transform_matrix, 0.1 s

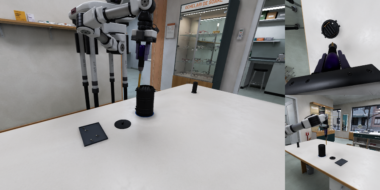R 728 -145 331, -4 -7 -100, 94 33 -6, 35. Base. Camera 1242 -581 377, -71 62 -34, 65 76 3
matrix: -0.337 0.941 -0.040 0.728 0.940 0.334 -0.067 -0.145 -0.050 -0.060 -0.997 0.331; gripper: 0.035
base: 0.000 0.000 0.000

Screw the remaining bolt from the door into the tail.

matrix: -0.482 0.876 -0.012 0.699 0.876 0.482 -0.014 -0.127 -0.007 -0.017 -1.000 0.348; gripper: 0.025
